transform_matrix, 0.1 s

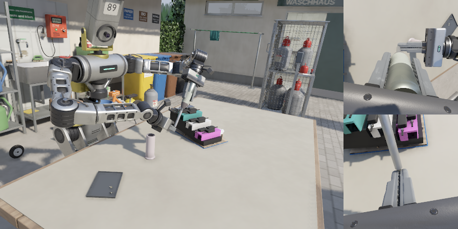R 476 32 116, 21 80 -57, 97 -26 -1, 2. L 503 109 257, 4 -50 -86, -45 -78 44, 34. Base. Camera 963 -850 526, -46 83 -32, 86 51 7
right matrix: 0.153 0.966 0.208 0.476 0.546 -0.258 0.797 0.032 0.824 -0.009 -0.567 0.116; gripper: 0.002
left matrix: 0.894 -0.446 0.037 0.503 -0.369 -0.782 -0.502 0.109 0.253 0.436 -0.864 0.257; gripper: 0.034
base: 0.000 0.000 0.000

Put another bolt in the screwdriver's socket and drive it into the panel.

right matrix: 0.153 0.966 0.210 0.476 0.542 -0.260 0.799 0.033 0.826 -0.008 -0.563 0.117; gripper: 0.000
left matrix: 0.894 -0.446 0.037 0.502 -0.369 -0.782 -0.502 0.106 0.253 0.436 -0.864 0.252; gripper: 0.024
